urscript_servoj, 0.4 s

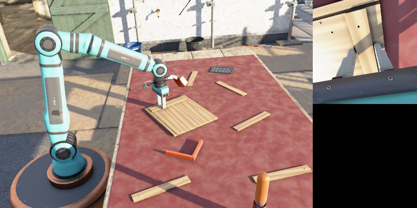R joints -14 2 116 0 61 -15, 619 137 25, 0 -1 -100, -49 87 -1, 39. Base. Camera 653 -1273 832, -4 87 -49, 100 0 -8
servoj([-0.2396, 0.0393, 2.0281, 0.0027, 1.0725, -0.2682])
rq_move(164)
set_base([0.000, 0.000, 0.0000])

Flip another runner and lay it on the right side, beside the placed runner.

servoj([-0.2415, 0.0147, 1.9819, 0.0026, 1.1449, -0.2668])
rq_move(160)
